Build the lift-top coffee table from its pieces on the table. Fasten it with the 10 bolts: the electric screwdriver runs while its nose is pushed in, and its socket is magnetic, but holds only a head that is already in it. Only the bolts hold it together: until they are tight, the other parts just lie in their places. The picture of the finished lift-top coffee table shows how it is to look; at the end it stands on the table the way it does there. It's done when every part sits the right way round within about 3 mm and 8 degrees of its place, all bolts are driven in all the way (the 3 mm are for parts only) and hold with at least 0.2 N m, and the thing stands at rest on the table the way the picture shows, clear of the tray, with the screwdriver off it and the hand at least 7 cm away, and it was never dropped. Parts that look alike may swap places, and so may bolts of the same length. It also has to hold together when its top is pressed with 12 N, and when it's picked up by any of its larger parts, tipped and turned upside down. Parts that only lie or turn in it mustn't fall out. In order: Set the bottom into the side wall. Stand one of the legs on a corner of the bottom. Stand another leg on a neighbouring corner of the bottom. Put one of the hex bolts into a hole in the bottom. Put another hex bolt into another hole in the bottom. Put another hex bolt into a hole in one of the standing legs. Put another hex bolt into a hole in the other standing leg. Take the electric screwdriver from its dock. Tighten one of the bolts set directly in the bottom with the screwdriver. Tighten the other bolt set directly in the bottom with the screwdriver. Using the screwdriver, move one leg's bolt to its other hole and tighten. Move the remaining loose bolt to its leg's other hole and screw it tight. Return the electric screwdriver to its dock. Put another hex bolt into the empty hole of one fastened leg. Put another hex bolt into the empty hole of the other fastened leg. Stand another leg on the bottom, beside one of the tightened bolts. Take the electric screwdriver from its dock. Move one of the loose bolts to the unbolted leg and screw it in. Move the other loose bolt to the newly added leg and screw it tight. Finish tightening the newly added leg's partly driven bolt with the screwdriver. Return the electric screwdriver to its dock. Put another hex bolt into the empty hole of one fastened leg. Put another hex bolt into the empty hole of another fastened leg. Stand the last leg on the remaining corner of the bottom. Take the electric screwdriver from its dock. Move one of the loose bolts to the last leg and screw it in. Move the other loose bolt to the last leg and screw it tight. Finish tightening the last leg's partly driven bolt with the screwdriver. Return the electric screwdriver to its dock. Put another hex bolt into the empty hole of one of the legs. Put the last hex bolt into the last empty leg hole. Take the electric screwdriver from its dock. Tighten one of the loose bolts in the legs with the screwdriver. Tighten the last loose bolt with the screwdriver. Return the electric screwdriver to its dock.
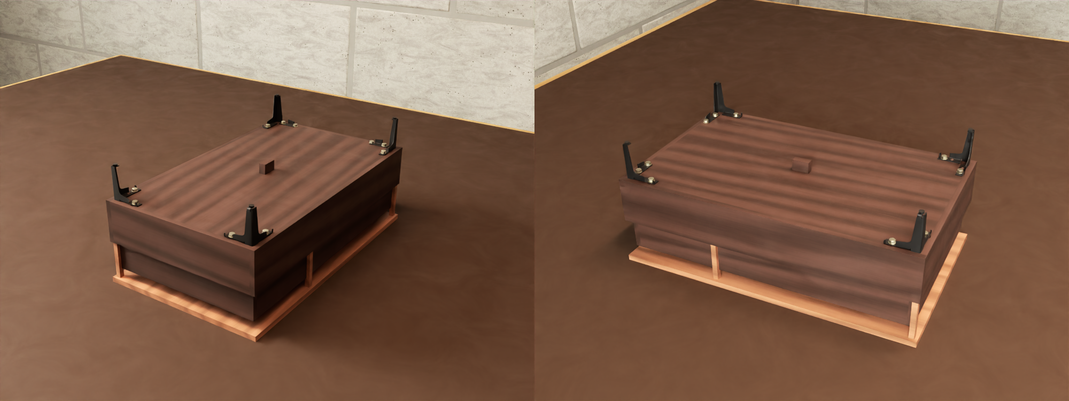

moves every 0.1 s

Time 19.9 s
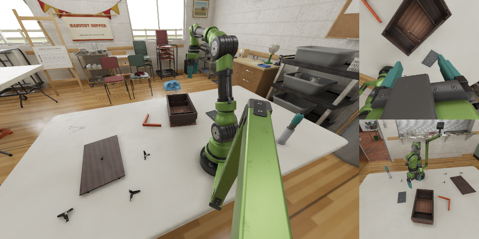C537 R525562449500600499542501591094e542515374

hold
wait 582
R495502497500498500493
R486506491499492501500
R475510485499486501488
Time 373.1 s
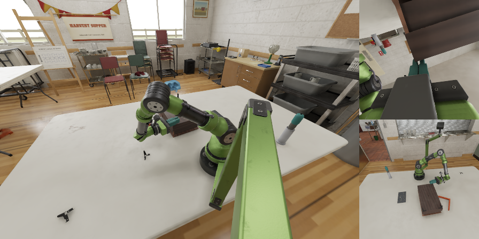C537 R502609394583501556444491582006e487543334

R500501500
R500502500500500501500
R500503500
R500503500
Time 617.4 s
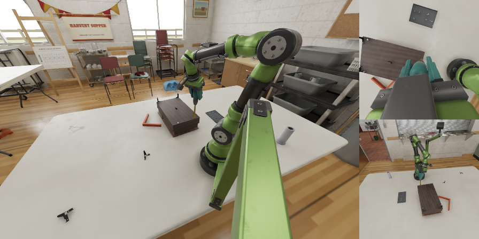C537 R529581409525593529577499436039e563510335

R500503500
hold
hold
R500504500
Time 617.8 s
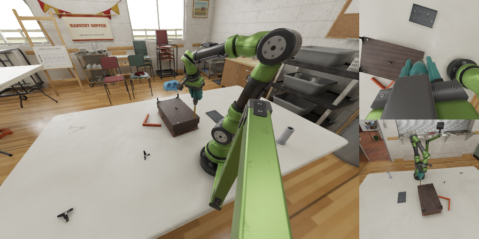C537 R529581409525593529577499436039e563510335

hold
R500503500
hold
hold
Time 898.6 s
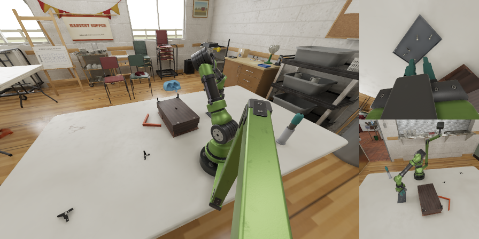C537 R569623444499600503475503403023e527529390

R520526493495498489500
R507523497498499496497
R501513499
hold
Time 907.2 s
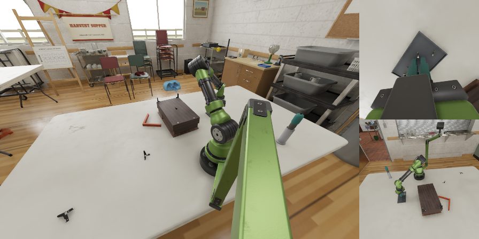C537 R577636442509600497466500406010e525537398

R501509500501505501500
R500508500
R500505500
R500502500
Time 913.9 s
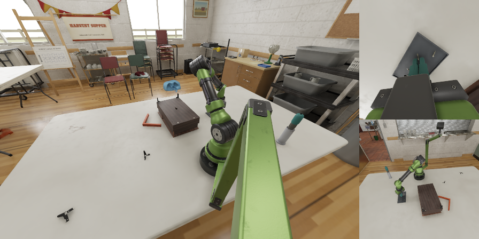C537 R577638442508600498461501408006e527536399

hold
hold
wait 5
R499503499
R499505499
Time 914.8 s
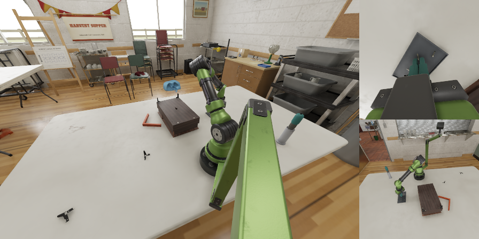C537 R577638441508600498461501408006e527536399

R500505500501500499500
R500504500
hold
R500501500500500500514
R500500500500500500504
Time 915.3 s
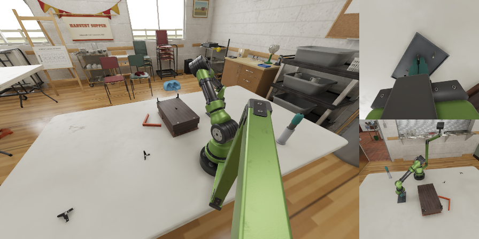C537 R577639441509600498461502408006e527537399

hold
hold
hold
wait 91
R500498500500500500505
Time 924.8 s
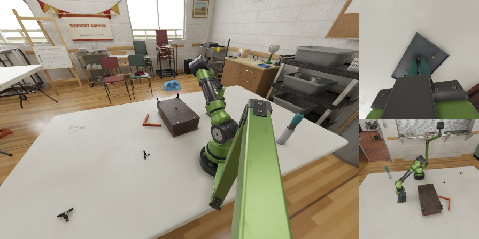C537 R577639441509600498461502408010e527537399

R500492500
R500487500499500499514
R500485501498501498500
R500487501497501498500
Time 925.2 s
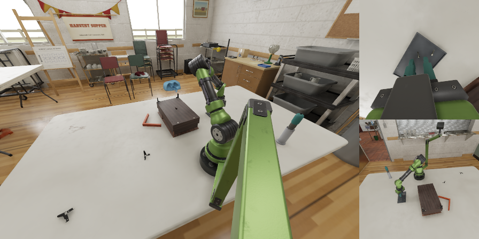C537 R577635441510599497461501408024e526535397

R500493500
hold
hold
R500500500
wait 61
R500500500500500499490
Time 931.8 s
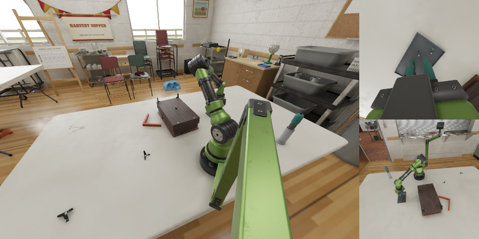C537 R577633441511599495461500408024e525535397

R500504500500500500500
R500508499500499501486
R500511499
R500512500
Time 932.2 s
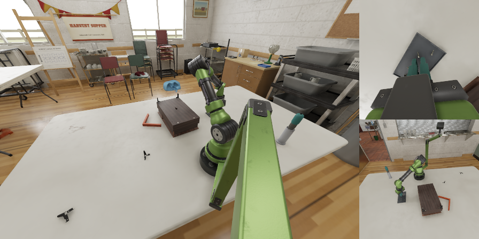C537 R577636441511599495461500408010e525536398

R500511500501500500500
R500509500
hold
R500502500
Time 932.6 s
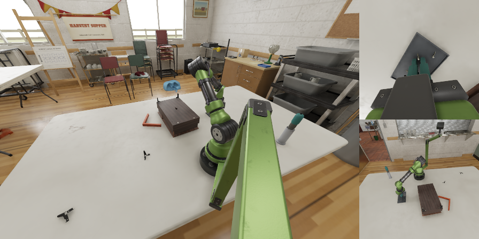C537 R577639441511599496461501408010e526538399

hold
hold
Re504497499
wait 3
R500501500500500500490
hold
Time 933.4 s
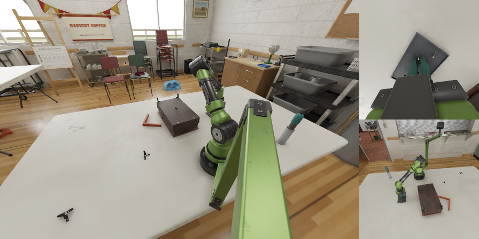C537 R577639441510599496461501408010e527537399

hold
hold
hold
hold
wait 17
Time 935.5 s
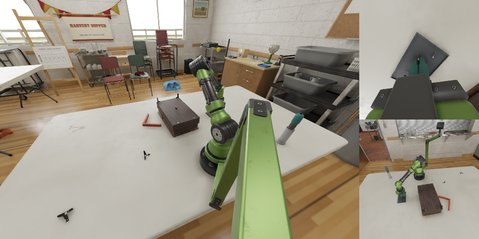C537 R577639441510599496461501408006e527537399

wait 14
R500500500
R499492500
R498480500
R491472502504500500500
R482470506509500500500
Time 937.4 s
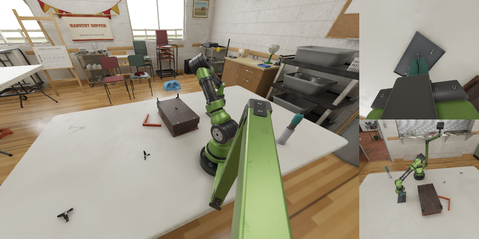C537 R575632442510599499461503408006e526533394

R472469510513500499500
R465468513516501499500
R461470514518502500500
R459472514518502502500
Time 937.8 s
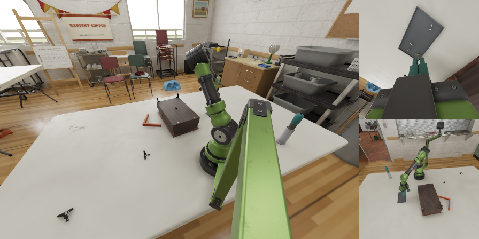C537 R561619447512597522460524412006e521523377

R457473514519502504500
R454474513520503505500
R452476512520504506500
R450477512520504508500
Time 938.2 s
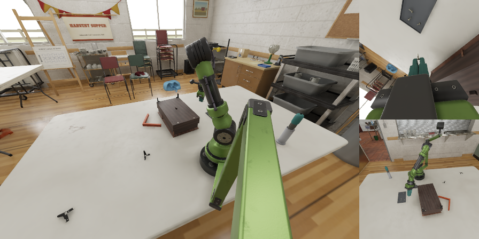C537 R544609452508589545455544422006e519518361

R449479510520505510500
R450480507519506511500
R449482505519507513500
R448485504518508514500
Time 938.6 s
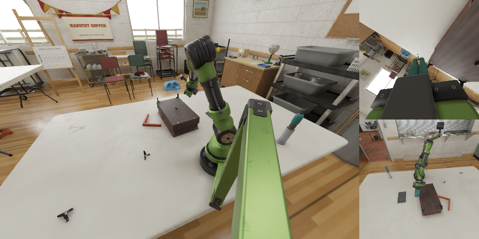C537 R520599456500570571440557444006e519516350

R448488504517508516500
R447490504517509517500
R448491502516510518500
R448495499514511519500e470514497
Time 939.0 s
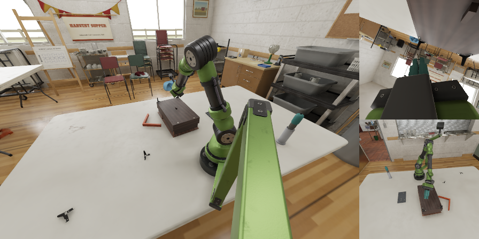C537 R497595458496550587420550467006e518516351

R449498499513511520500
R450500498511512521500
R452504497509513521500
R453507496508513521500
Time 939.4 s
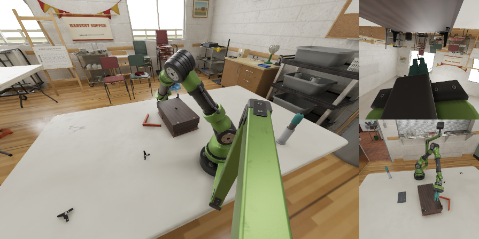C537 R478594457499535594405530488006e502526348

R456512495507512519500
R461516494505511517500
R475521496503507511500
R490523499
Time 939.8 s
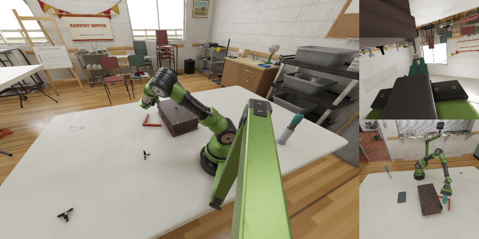C537 R460602455508527596400503508006e490538349

R498516500500500501500
hold
R500501500
hold
hold
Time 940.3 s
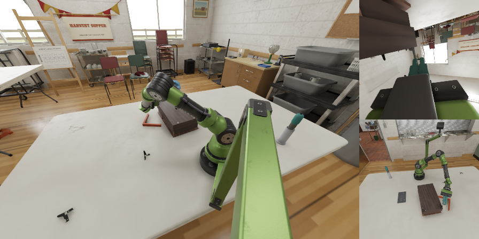C537 R459606455508527596400502508006e488541349

hold
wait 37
R505502499
R513504499
R515506499
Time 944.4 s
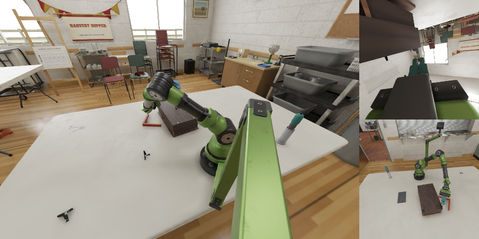C537 R463607455508527596400502508006e488541348

R512507499
R508506499
hold
hold
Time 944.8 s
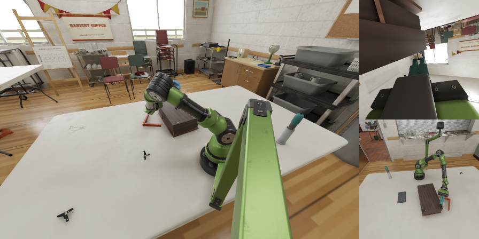C537 R465609454508527596400502508006e488541348

hold
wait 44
R500500500501499501500
R500501500
R500503500
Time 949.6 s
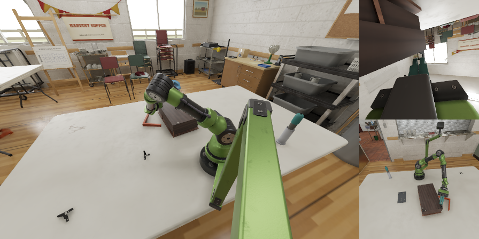C537 R465609454507526596400501507006e487541347

R500503500
R500503500
R500503500
R500503500
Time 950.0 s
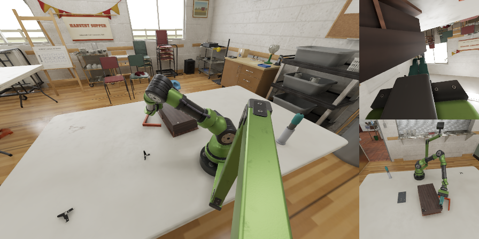C537 R465610454507526596400501507006e487542348

R500503500
R500502500
R500502500
R500502500
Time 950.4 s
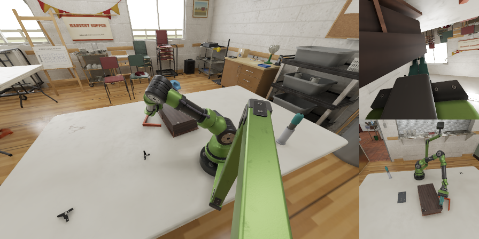C537 R465612454507526596400501507006e486543348

R500502500
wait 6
R500500500500500500515
R500500500500500500504
hold
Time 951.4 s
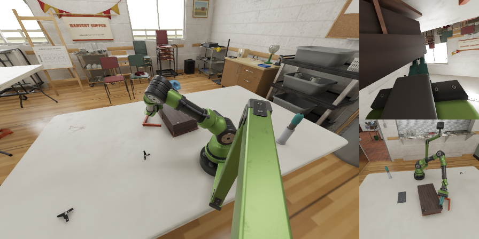C537 R465612454507526596400501507007e486543348

hold
hold
hold
hold
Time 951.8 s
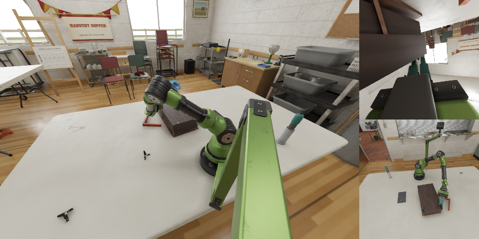C537 R465612454507526596400501507010e486543348

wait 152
R500499499
R500497496
R500493493
R500487492499501501500
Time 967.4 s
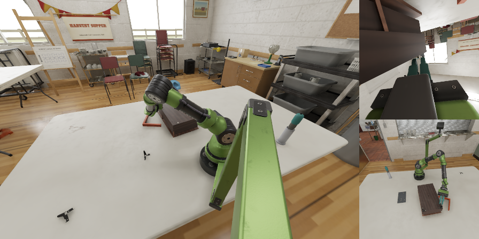C537 R465611453507526596400501507010e487542346

R499488488496503503500
R497501476492506508500
R496513464488510513504
R494519455485511514500
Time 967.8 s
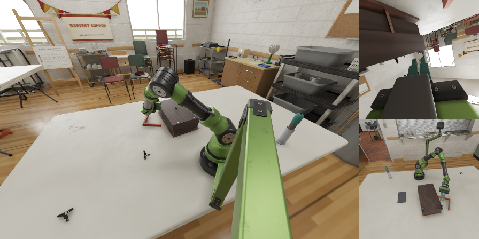C537 R464610443511538592402490516010e492535345

R493519450483511513500
R492518448482510512500
R491516448482510510503
R492513448482509508500
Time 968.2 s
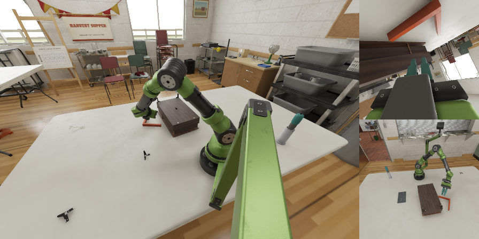C537 R461618421515562577408480534014e499529344

R492510448482507507500
R493509447482506507500
R494508445482505506500
R495505445482505504500
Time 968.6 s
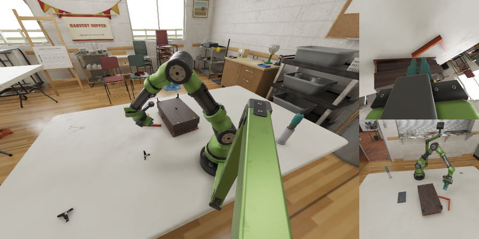C537 R458621398514581557414481547013e505524344

R495502445482504504500
R494500445482503504500
R495499445483502503504
R496496446483502502500
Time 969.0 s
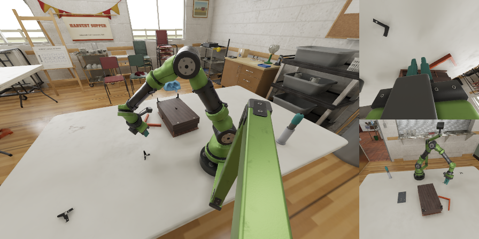C537 R455622374511593534417490555013e510520344

R497494448483501502500
R499496452484501502500
R500502461487500502497
R501514479493500501500
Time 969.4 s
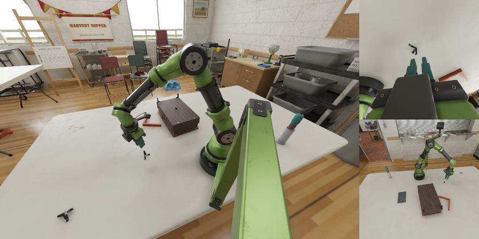C537 R454620353509599512418500557017e513518345

R500519494
R500513500
hold
hold
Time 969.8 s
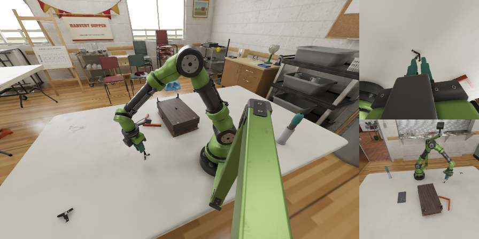C537 R454626352508599511418501557014e511520345

hold
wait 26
R501505500
R501511501499501500500
R501515501
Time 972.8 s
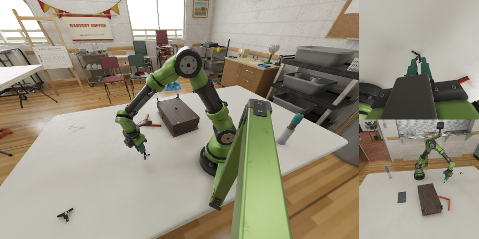C537 R455629352509599510418501558014e510521345

R501516501
R501515501
R501511501
R501506501
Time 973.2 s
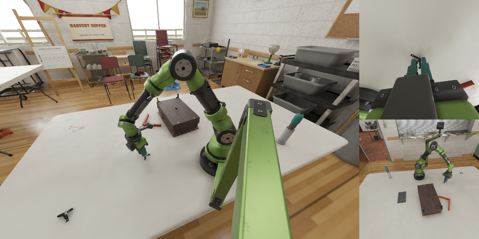C537 R455634353509599510418501558014e506523345

R500503500500500500486
R500501500
hold
hold
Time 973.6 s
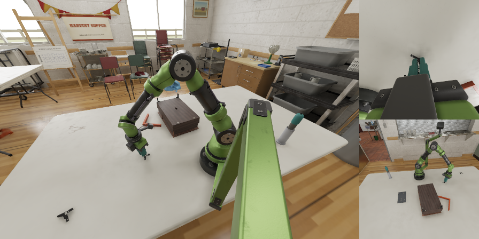C537 R455635353509599510418501558007e506523345

hold
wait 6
Re500500505
hold
hold
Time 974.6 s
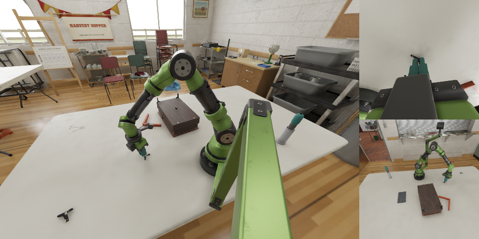C537 R455635353509599510418501558006e506523347

hold
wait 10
R500498500
R501489501
R502479502500502500500
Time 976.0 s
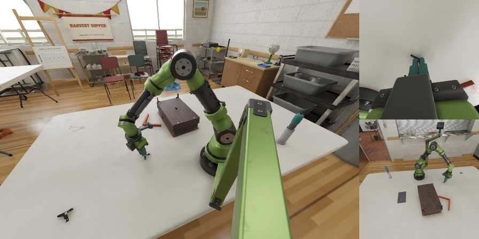C537 R455633353508599510418501558006e507522347

R507472508500509500500
R513470515501516500500
R519469523501523500500
R523469528501528501500
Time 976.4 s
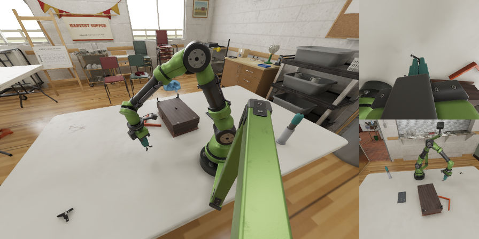C537 R459622357510599509429500571006e517516347

R526470530501531501500
R528471530501532500500
R529473529501533500500
R529476528501533500500
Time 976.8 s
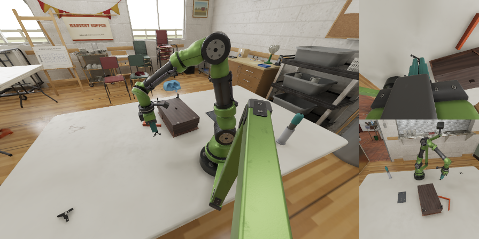C537 R473607372511599505475498597006e531512348

R529479528501533500500
R530481527501533500500
R532483526501533500500
R533486526501533500500
